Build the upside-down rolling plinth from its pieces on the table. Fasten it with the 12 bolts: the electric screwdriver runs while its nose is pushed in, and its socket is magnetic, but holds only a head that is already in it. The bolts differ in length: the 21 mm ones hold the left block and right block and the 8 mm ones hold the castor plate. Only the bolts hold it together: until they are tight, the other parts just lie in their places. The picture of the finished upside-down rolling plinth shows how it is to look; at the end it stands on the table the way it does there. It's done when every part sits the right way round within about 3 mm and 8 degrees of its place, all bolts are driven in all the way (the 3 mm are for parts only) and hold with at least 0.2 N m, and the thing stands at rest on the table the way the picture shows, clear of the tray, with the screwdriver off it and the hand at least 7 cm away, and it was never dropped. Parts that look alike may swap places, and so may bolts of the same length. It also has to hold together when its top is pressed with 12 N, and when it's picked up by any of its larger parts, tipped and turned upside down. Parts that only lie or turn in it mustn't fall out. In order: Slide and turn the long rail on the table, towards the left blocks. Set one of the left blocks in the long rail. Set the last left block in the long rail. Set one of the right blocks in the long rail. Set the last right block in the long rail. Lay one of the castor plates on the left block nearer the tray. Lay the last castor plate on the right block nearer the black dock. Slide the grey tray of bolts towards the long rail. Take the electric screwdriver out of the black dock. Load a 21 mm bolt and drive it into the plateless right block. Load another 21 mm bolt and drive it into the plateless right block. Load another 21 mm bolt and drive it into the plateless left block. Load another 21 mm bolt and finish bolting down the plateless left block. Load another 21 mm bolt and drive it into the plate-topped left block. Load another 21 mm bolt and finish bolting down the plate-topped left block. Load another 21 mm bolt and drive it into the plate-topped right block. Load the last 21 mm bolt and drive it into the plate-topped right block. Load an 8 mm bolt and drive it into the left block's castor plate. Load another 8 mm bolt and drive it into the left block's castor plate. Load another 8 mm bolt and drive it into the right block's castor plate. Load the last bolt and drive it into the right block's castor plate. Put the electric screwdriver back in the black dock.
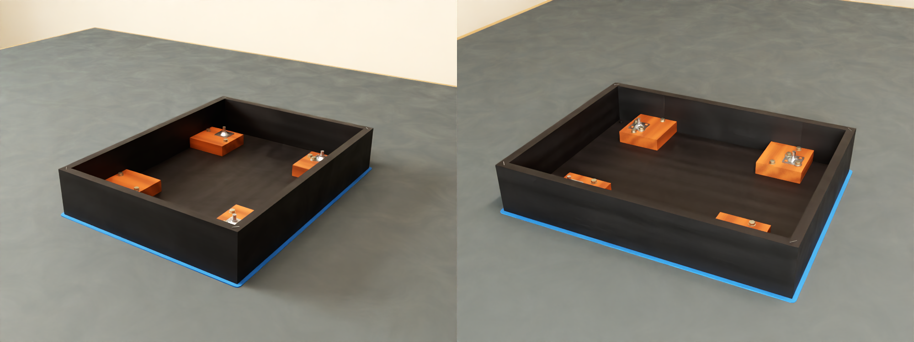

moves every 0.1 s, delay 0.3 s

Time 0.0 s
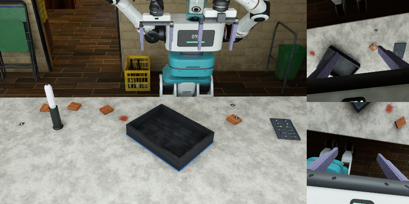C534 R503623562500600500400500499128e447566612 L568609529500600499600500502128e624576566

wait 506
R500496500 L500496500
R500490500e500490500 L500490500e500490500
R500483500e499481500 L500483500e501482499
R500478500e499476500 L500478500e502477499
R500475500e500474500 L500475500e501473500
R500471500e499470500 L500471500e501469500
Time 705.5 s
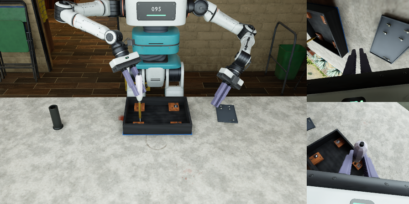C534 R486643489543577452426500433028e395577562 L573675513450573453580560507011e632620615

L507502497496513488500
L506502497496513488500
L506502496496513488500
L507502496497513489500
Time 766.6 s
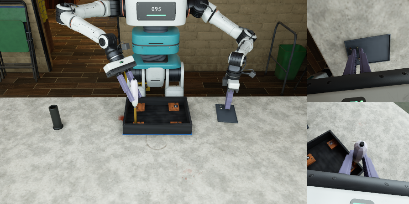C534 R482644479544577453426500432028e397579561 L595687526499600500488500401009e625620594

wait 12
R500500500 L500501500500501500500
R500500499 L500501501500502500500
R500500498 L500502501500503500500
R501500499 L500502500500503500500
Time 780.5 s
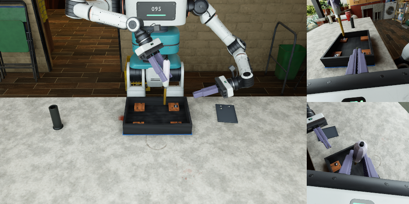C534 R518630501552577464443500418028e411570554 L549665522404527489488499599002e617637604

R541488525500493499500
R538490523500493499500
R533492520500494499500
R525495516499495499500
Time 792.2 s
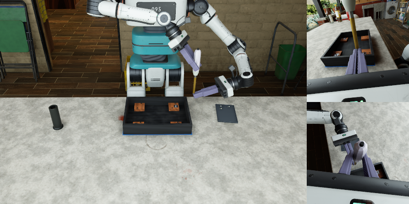C534 R551628521559576474460500409028e437567548 L549666522405528487486499599001e618637605

R499500500499517500500 L500499501499483500500
R499500500500517500500 L500499500499482501500
R499500499500517500500 L500499500500483501500
R499500499500515499500 L500500499500485500500
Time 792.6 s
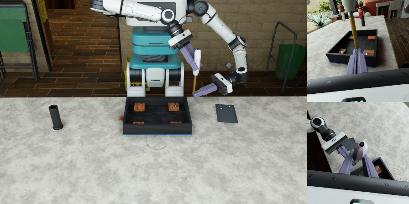C534 R551628520552577462441500419028e441562549 L549665522410528467466499594001e621637616

R498501499500512499500 L500500499500489500500
R499501500500508500500 L500499500500493501500
R500500500500503500500 Le502496503
L500500500
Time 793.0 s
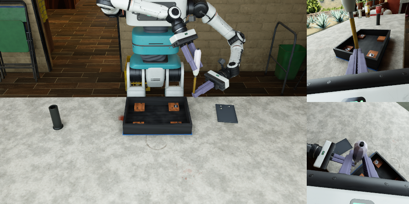C534 R551628520542576451424500436028e448559551 L549665522421528446444499583001e623635629

hold
hold
hold
hold
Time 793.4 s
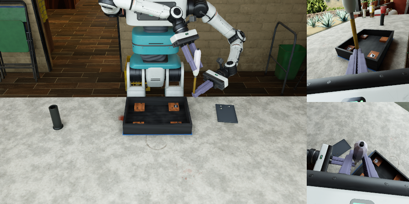C534 R550628519539576449421500439028e451558551 L549665522423527442440499580001e624633631

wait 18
L500500500500500500514
L500500500500500500513
hold
hold
hold
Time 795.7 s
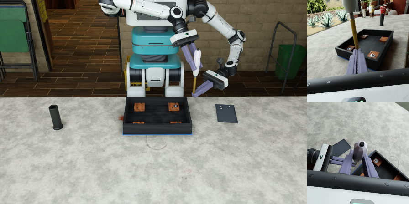C534 R550628519539576449421500439028e451558551 L549665522423527443440499580001e624633631

hold
L502500502
L509500507500500499500
L513501510498501497495
L511501507495503493500
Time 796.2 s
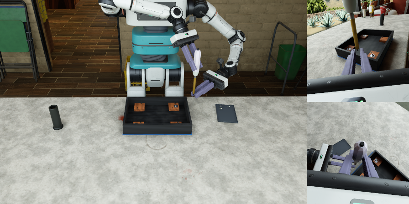C534 R550629519539576449421500439028e451558551 L549665522423527443440499580014e624633631

L508502503492505490500
L506502500490506487500
R499498499 L505503500490506486500
R496496494 L504503500490507487500
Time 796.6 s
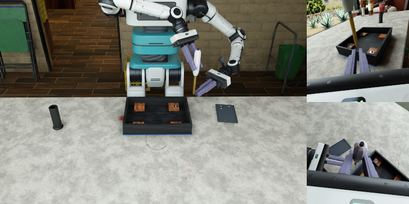C534 R550628519539576449421500439028e451558551 L553666525423529443442505581008e625631634

R491497487500499500500 L504503500490507487500
R483501478500498500500 L505502500490507486500
R478505469500498500500 L504502500490508486500
R475506463500497500500 L504503500490509487500
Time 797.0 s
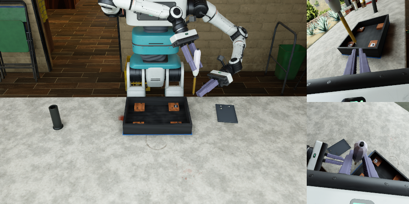C534 R550628518539576449421500439028e450558551 L555667525424536446454529584008e627629633

R473507461500497500500 L505503501490509488500
R472507461500497500500 L505502500490508488500
R474509464499497500500 L504502500491509487500
R480518472 L504503501491510487500
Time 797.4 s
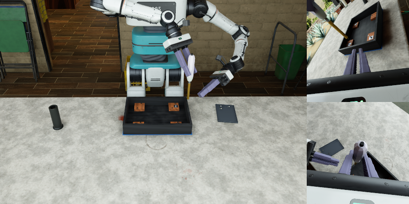C534 R541630505541577451423500436028e440562549 L557668526426544449472550582008e629626631

R488525482500499500500 L505503500490510488500
R495524492 L505503500491510488500
R499519498 L505503500491510488500
R500514501 L505503501491510488500
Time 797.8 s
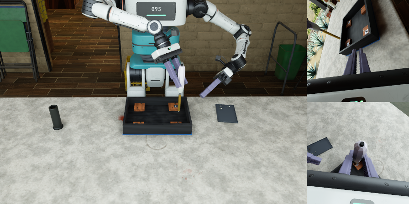C534 R530636490543577452426500433028e431569548 L559669526428551452495565576008e630624629

R500508501 L505502501491511488500
R500504501 L505502501491511489500
R500503500 L505503500492511489500
L505503500492512489500
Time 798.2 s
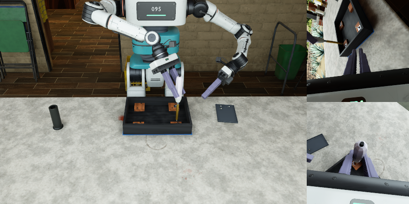C534 R529645488543577453426500433028e432575547 L562671526432558456523574563008e631622626

L505502500492512489500
L505502501492512489500
L505502501492513489500
L505503501492513490500
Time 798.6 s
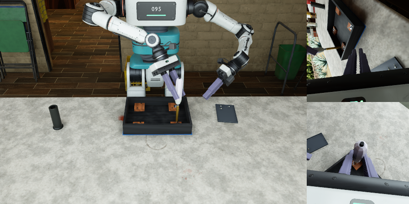C534 R529647488543577453426500432028e432575547 L564672526434563460543576549008e632622624

L505502500492513490500
L505502501492513490500
L505503501493513490500
L505503500493514491500
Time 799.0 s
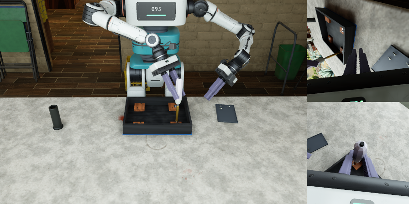C534 R529647488543577453426500432028e432575547 L566673526437569464563572529008e632621621

L504502500493514491500
L505502500493514491500
L505502500493514491500
L505503501494515491500
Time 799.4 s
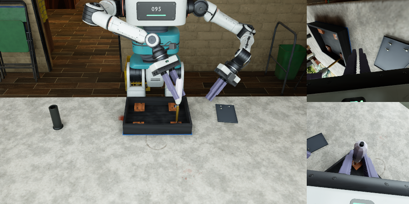C534 R529647488543577453426500432028e432575547 L568674527441574468577564506008e632621618

L505503501494515491500
L505502501494515492500
L505501500494515492500
L505502500494515492500
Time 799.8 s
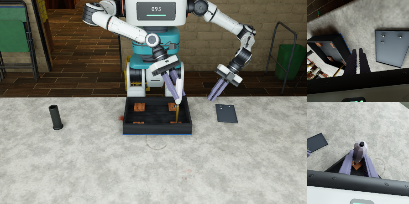C534 R529647488543577453426500433028e432575547 L570676527445579473584551481008e631621615

L505502501495516492500
L506502501495516493500
L506502500495516493500
L505502501495516493500
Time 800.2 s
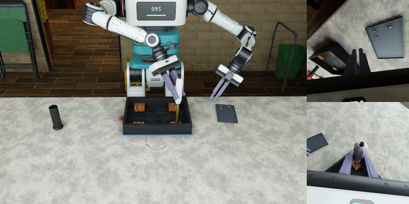C534 R529647488543577453426500433028e432575547 L573677527450584478581536454008e631621611

L505502501495516493500
L505502501496516493500
L505502501496516494500
L505502500496517494500
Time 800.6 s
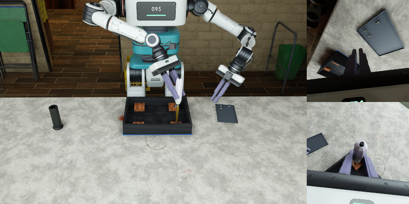C534 R529647488543577453426500433028e432575547 L575677527454587483572525435008e630621608

L505502501497517494500
L505501501497517494500
L506502500497517494500
L506502500497517495500
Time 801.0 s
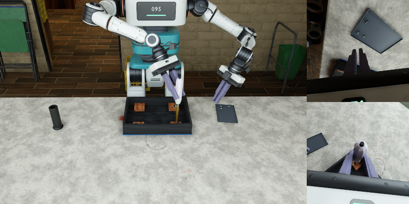C534 R529647488543577453426500432028e432575547 L578678527460591489554514417008e629621605

L505502501497517495500
L506502501497517495500
L506502500498517496500
L505501500499517496500
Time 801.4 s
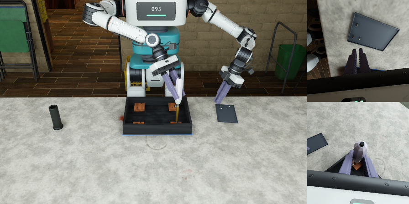C534 R529647488543577453426500433028e432575547 L581679527466594495528505404008e628621600

L504502500499515496500
L503507501499511497500
L502509501499507499500
L501510500
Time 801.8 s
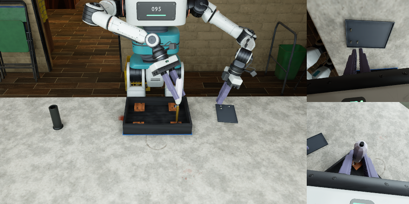C534 R529647488543577453426500433028e432575547 L583680527471596500505502400008e626621598

L501510500
L500507500
L500504500
hold
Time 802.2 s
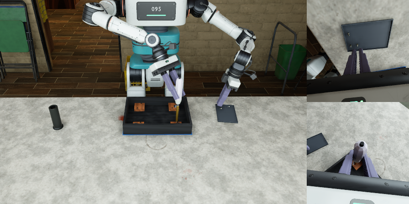C534 R529647488543577453426500432028e432575547 L584684527473596502493501400008e625622597

hold
hold
hold
hold
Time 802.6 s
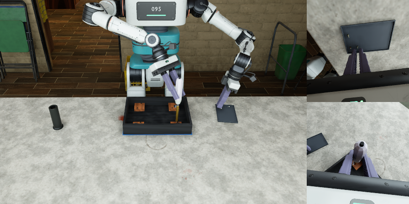C534 R529647488543577453426500432028e432575547 L584686528473596502493501400008e625623597

hold
hold
hold
hold
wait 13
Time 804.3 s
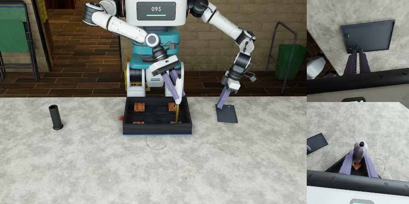C534 R529647488543577453426500432028e432575547 L584686527473596502493500400008e625623597

hold
hold
hold
hold
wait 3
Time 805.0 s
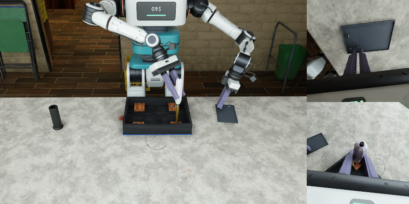C534 R529647488543577453426500432028e432575547 L584686527473596502493500400008e625623597

hold
hold
hold
hold
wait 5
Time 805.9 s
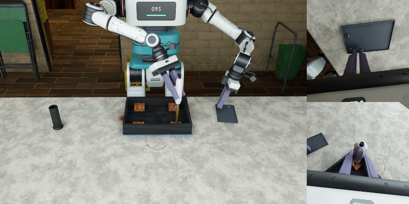C534 R529647488543577453426500432028e432575547 L584686527473596502493500400008e625623597

hold
hold
hold
hold
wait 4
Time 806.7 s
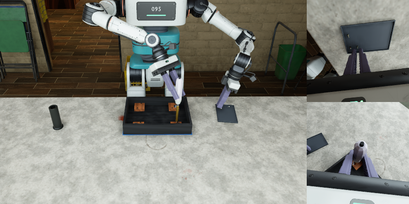C534 R529647488543577453426500432028e432575547 L584686527473596502493500400008e625623597

hold
hold
hold
hold
hold
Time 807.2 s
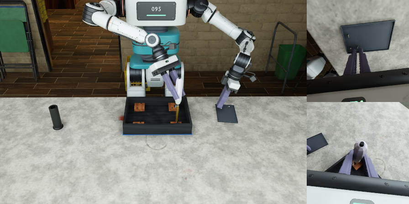C534 R529647488543577453426500432028e432575547 L584686527473596502493500400008e625623597

hold
hold
hold
hold
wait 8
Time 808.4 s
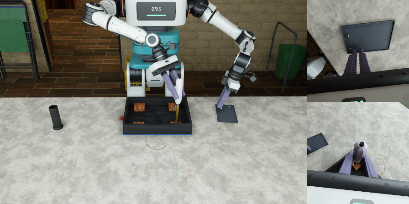C534 R529647488543577453426500432028e432575547 L584686527473596502493500400008e625623597

hold
hold
hold
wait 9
L499500500500501500500
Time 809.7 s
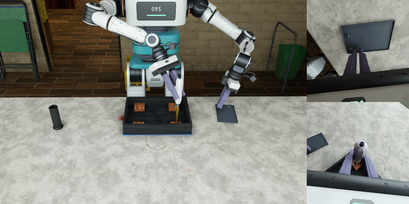C534 R529647488543577453426500432028e432575547 L584686527473596502493500400008e625623597

R500500500 L499501500500502500500
R500501500 L500502500500503500500
R500502501 L500502500
R500502501 L500502501500502499500
R500502501 L500502501500503499500
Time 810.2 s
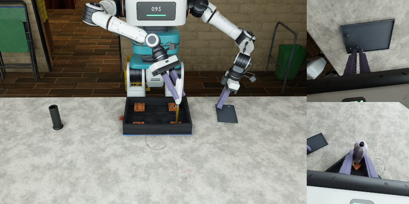C534 R529647488543577453426500432028e432575547 L584686527473596503491500400008e625623597

R500501500 L500503500
L501504500500501500500
R500500500 L500504501
L500504501
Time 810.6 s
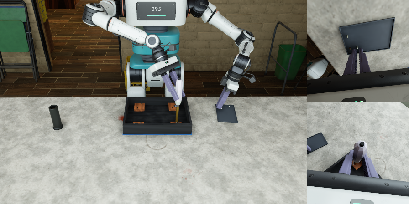C534 R529648488543577453426500432028e432576547 L584687527474597504488501401008e624623596

R500500500
R500500500 L500501499500500500491
R500501500
R499502500
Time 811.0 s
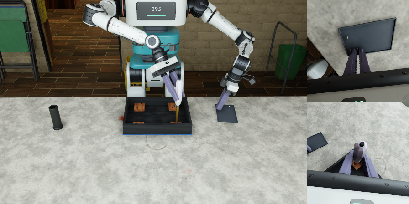C534 R529648488543577453426500432028e432576547 L584689528474597504487501401008e624624596

hold
hold
R500499501
hold
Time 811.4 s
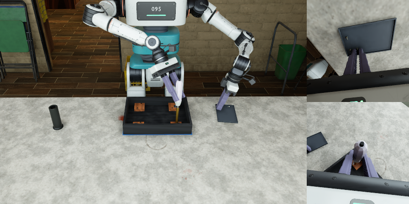C534 R529649488544577453426500432028e432576547 L584689527474597504487501401003e624624596

hold
hold
hold
hold
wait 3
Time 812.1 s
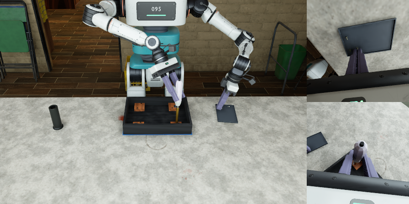C534 R529649488544577453426500432028e432577547 L584689527474597504487501401002e624624596

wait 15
L500499501
R500502500 L500491501
R500504500 L499484500500499501500
R499506501 L498485499502494502500
R499508501 L497491499504488503500
L495495499505485503500
L494497499506483503500
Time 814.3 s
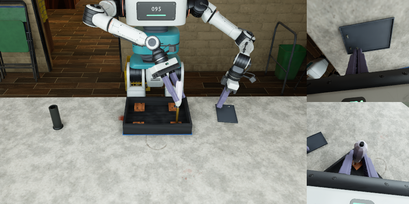C534 R529649488544576453426500432028e432577547 L584685528474596504488500401002e625623596

R499506500 L494497499506483504500
L494497499506484504500
L494497498506484504500
L494498498507483503500
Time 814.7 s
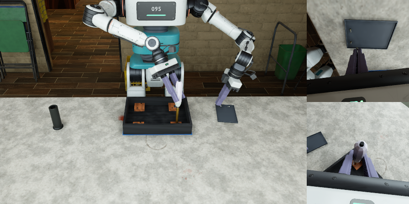C534 R529650488544576452426500432028e432577547 L582682527469595504509508401002e624623596

R499506501 L494497498507483503500
L495497498507484504500
L495497499507484504500
R499506500 L494497499508484503500
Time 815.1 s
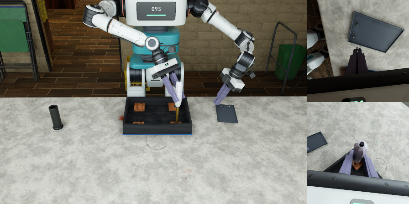C534 R529650488544576452426500432028e432577547 L579681527461592504537520409002e624624595

L494497498508484503500
L495497498508485504500
L495497499509485504500
R499506500 L494497499509485503500
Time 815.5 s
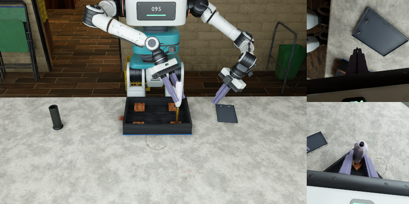C534 R529650488544576452426500432028e432577547 L576679527456590504554530422002e623625595

L494497498509485503500
R499506501 L495497498509485503500
L495497499510485504500
R499506500 L494498499510485504500
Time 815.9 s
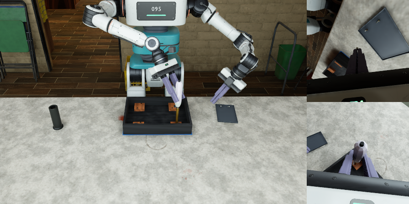C534 R529650488544576452426500432028e432577547 L574678526450586505569543442002e622626595

L495498499510485503500
L495496498510485503500
L495496498511486503500
R499506501 L494497498511486503500
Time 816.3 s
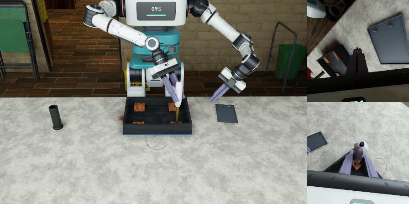C534 R529651488544576452426500432028e432578547 L571676526444583505577554466002e621627595

L494497498511486503500
R499506500 L495497499511487503500
L495497499511487504500
L494497498512486503500
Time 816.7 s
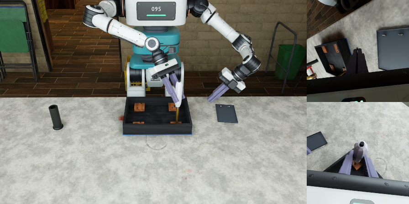C534 R529651488544576452426500432028e432578547 L569675525439579505579561494002e621628594

R499506501 L494497498512487503500
L495496499512487503500
R499506500 L495497499513487503500
L495497498513488503500
